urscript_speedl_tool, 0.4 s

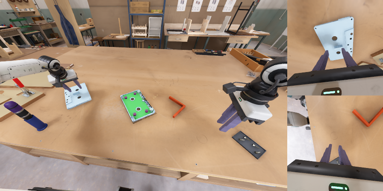R 343 378 216, 0 100 0, 30 0 95, 29. L -495 433 540, -18 90 40, -87 4 -50, 56. Base. Camera 516, 0 68 73, 100 0 0

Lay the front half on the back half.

speedl(in_tool([0.000, 0.000, 0.000, 0.00, 0.00, 0.00]), a=5) # right
rq_move(198) # right
speedl(in_tool([-0.034, 0.044, 0.060, -0.09, -0.08, -0.15]), a=5) # left
rq_move(131) # left
set_base([0.000, 0.000, 0.000])
